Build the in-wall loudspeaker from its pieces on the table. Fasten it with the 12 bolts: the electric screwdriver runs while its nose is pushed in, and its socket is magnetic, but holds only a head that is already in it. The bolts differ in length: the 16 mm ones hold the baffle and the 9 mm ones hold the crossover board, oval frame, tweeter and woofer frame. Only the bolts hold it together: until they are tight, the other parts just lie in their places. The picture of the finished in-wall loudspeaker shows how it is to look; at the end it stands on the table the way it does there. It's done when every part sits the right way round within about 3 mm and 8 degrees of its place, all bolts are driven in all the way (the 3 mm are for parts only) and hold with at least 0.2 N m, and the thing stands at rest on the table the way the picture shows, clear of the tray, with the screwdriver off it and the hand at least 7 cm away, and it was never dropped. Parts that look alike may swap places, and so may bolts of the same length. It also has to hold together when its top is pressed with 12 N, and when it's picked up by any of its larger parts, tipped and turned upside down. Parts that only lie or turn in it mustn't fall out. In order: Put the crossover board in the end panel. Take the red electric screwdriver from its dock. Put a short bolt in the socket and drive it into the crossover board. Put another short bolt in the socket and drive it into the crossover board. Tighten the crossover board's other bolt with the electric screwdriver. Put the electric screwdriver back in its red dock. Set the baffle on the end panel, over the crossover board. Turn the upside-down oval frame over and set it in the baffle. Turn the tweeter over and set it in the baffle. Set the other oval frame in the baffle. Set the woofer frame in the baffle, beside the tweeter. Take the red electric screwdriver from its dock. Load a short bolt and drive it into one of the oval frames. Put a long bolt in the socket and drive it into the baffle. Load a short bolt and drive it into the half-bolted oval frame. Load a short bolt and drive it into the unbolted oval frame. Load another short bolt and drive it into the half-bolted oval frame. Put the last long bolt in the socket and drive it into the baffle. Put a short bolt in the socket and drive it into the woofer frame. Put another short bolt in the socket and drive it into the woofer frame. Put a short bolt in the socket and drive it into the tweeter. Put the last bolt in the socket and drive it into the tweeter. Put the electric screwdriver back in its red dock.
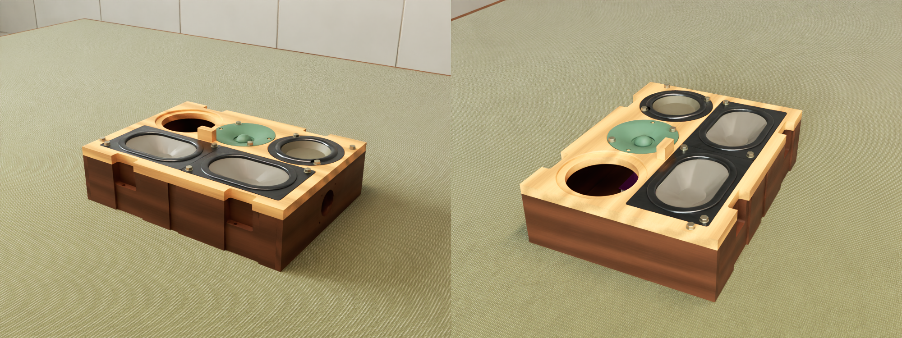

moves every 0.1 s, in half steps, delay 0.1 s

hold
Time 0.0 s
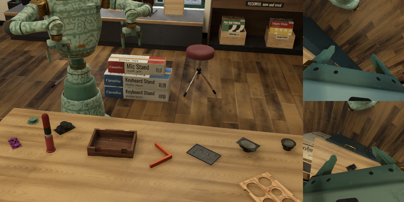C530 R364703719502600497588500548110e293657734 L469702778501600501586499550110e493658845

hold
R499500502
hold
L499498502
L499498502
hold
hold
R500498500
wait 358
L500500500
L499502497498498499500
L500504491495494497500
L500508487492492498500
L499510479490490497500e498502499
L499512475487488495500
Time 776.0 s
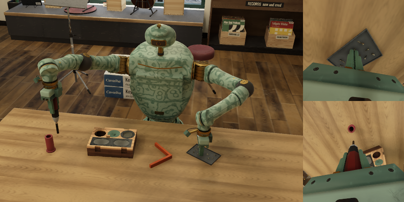C530 R388711587503600499529500596032e413675651 L564771582499600502501498600002e621700625

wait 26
R510496503500496500500 L501498503
R521496504500492500500 L499496502
R543494509500484500500 L499490502
R569490515500474500500 L499482502
R587490518500466500500 L495478504500500504500
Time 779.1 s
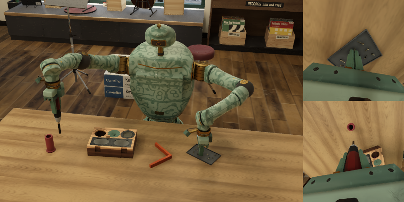C530 R392711587503600499523500597032e410674654 L564771582499600502501498600002e621700625

R598490519500462500500 L486476509503498511500
R601492518501460498500 L471476517507496522500
R603494519501460498500 L455478522509496531500
R603494519501460498500 L441480528510496541500
R601494518500460500500 L432482532516494548500
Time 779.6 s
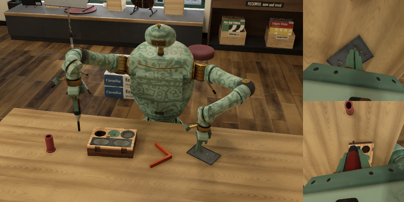C530 R415710591503600500490500599032e406670660 L558765585486599505499495600002e623700626

R601494518500460500500 L425482536517494554500
R604496517501460498500 L423480537517494554500
R604496517501460498500 L422476539517494554500
R602496516500460500500 L424476539519494555500
R604492517500460500500 L424476538520494557500
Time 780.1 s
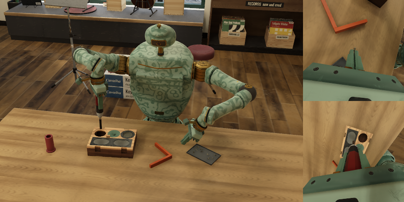C530 R441710595502600501456500590032e410668658 L539760594445581517500480598002e627710629

R603490519501460498500 L425476536521494556500
R601492518501460498500 L429476533520494553500
R600496515500460500500 L433476533518496552500e491554509
R600496515500460500500 L442476529516496547500
R602496516500460500500 L452476523514498539500
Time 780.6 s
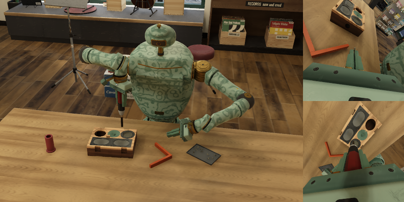C530 R467709599502600502427500568032e421665651 L521753602414544525509464593002e626723632

R601496518500462500500 L466480518510498528500
R599494517501462498500 L478484511507498517500
R600494520501460498500 L489488508504500509500
R600494520500460500500 L495490504
R590498517500466500500 L501492503
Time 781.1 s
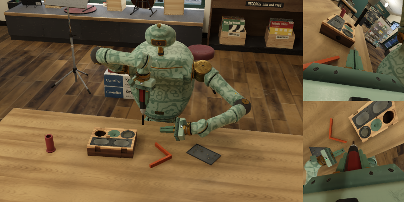C530 R495709603500600504406499535032e441663644 L513749606406521527516459590002e624731633

R575502512498472499500
R548508507499482497500
R522512505501490498500
R506510501
R502506501
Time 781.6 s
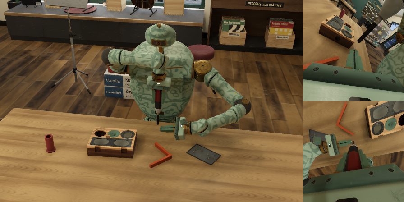C530 R509711605500600504401499517032e449665642 L513748606406521527516459590002e624731633

hold
hold
hold
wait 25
R504498502498490499504
R511502501498458499500
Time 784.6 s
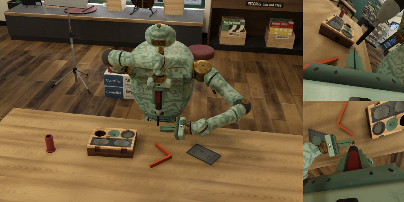C530 R509712605500600504401499517032e450665642 L513748606406521527516459590002e624731633

R517506502500428500500
R513508502500412500500
R506508501500434500500
R499504502500510500500 L499496502
R498498499500582500500
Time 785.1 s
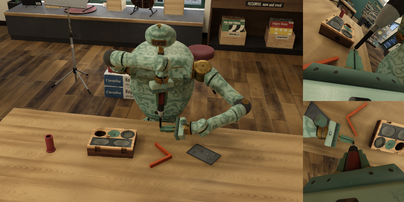C530 R512714604498600503407500464032e452665641 L513748606406522527516459590002e624731633

R498498499498616499500
R497498501498620499500 L499498502499500502500
R497498501500620500500 L499500502495500502500
R499496502500606500500 L499498502487500503500
R502498501499564502500 L500500500480500503500
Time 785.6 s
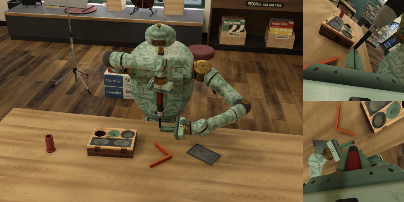C530 R512714605502600503420500560032e451667640 L513748606406522526516462591002e624731633

R502498501497508501500 L501500498472500506500
R500498500498446499500 L499500497468500506500
R499496502498402499500 L499498497468500506500
R499496502498382499500 L499498497470500505500
R502496501498378499500 L501498498473500504500
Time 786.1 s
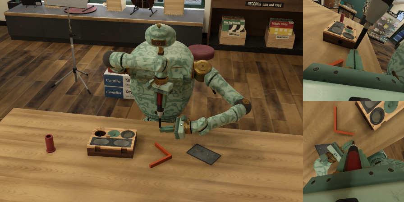C530 R511714605501600504410500544032e451666641 L513748605405523521517484597002e625732635

R502496501498378499500 L501498498480500503500
R502496501498394499500 L500498500
R502498501498438499500 L499498502497500501500
R502498501498492499500
R501498503498554499500
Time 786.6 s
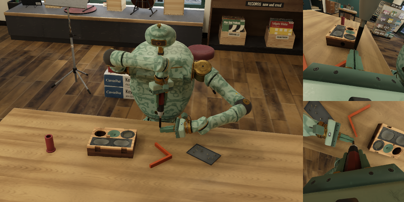C530 R512714603498600503411500455032e452665641 L513749605404524517517498598002e626733636

R499498502498598499500
R499498502498618499500
R499498502498622499500e495512493
R499498502500622500500
R496498503500608500500
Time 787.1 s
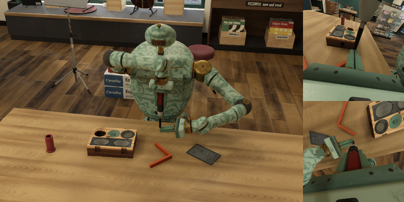C530 R512714605501600503405500532032e451666641 L513748605404523517517498598002e626732636

R498498504500564500500
hold
R501496503
hold
hold
